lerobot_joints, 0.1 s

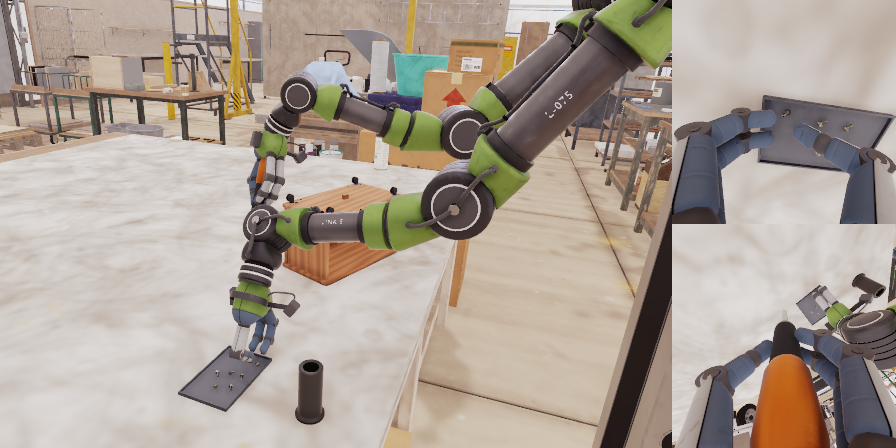R joints -20 38 70 -9 -77 -116, 707 53 251, 1 48 -88, -81 52 28, 19, tips 0 -18 144, 12 19 146, -12 17 146. L joints -4 28 50 -40 -83 -79, 614 257 20, -1 0 -100, -1 100 0, 16, tips 0 17 129, 12 -16 131, -12 -16 131. Torso joints 689. Base. Camera 247 913 565, 30 -89 -35, -94 -33 4
{"right_j1.pos": -19.8, "right_j2.pos": 38.1, "right_j3.pos": 69.8, "right_j4.pos": -8.7, "right_j5.pos": -77.2, "right_j6.pos": -116.0, "right_grip.pos": 15, "right_thumb_x.pos": 0.0, "right_thumb_y.pos": -18.0, "right_thumb_z.pos": 144.5, "right_index_x.pos": 11.5, "right_index_y.pos": 19.2, "right_index_z.pos": 145.9, "right_middle_x.pos": -11.5, "right_middle_y.pos": 16.8, "right_middle_z.pos": 146.2, "left_j1.pos": -3.8, "left_j2.pos": 27.5, "left_j3.pos": 50.1, "left_j4.pos": -40.3, "left_j5.pos": -83.2, "left_j6.pos": -79.0, "left_grip.pos": 12, "left_thumb_x.pos": 0.0, "left_thumb_y.pos": 17.0, "left_thumb_z.pos": 129.4, "left_index_x.pos": 11.5, "left_index_y.pos": -15.8, "left_index_z.pos": 130.9, "left_middle_x.pos": -11.5, "left_middle_y.pos": -15.9, "left_middle_z.pos": 130.9, "t1.pos": 689.0, "forward.pos": 0.0, "left.pos": 0.0, "turn_left.pos": 0.0}

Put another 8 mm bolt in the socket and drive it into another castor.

{"right_j1.pos": -19.8, "right_j2.pos": 38.1, "right_j3.pos": 70.0, "right_j4.pos": -8.7, "right_j5.pos": -77.4, "right_j6.pos": -116.0, "right_grip.pos": 3, "right_thumb_x.pos": 0.0, "right_thumb_y.pos": 2.1, "right_thumb_z.pos": 136.2, "right_index_x.pos": 11.5, "right_index_y.pos": 2.5, "right_index_z.pos": 139.9, "right_middle_x.pos": -11.5, "right_middle_y.pos": 0.0, "right_middle_z.pos": 139.2, "left_j1.pos": -3.6, "left_j2.pos": 28.4, "left_j3.pos": 47.5, "left_j4.pos": -39.9, "left_j5.pos": -82.4, "left_j6.pos": -76.8, "left_grip.pos": 8, "left_thumb_x.pos": 0.0, "left_thumb_y.pos": 15.0, "left_thumb_z.pos": 128.4, "left_index_x.pos": 11.5, "left_index_y.pos": -13.8, "left_index_z.pos": 129.9, "left_middle_x.pos": -11.5, "left_middle_y.pos": -13.9, "left_middle_z.pos": 129.9, "t1.pos": 689.2, "forward.pos": 0.0, "left.pos": 0.0, "turn_left.pos": 0.0}
